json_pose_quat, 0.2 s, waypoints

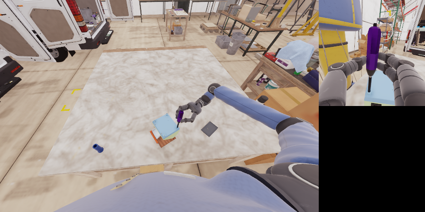R 510 -181 331, -54 84 -6, 84 54 1, 23, tips 0 -24 176, 15 23 178, -15 22 178. Base. Head -4 51. Camera 130 -13 953, 62 -4 -78, -7 -100 0
{"arm": {"position": [0.510, -0.181, 0.331], "rotation": [0.601, -0.347, -0.639, -0.331], "gripper": 0.023, "thumb": [0.000, -0.024, 0.176], "index": [0.015, 0.023, 0.178], "middle": [-0.015, 0.022, 0.178]}, "base": [0.000, 0.000, 0.000], "head": [-0.066, 0.896]}

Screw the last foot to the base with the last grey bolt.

{"arm": {"position": [0.509, -0.180, 0.329], "rotation": [0.601, -0.349, -0.640, -0.328], "gripper": 0.009, "thumb": [0.000, 0.003, 0.164], "index": [0.015, -0.003, 0.167], "middle": [-0.015, -0.003, 0.167]}}
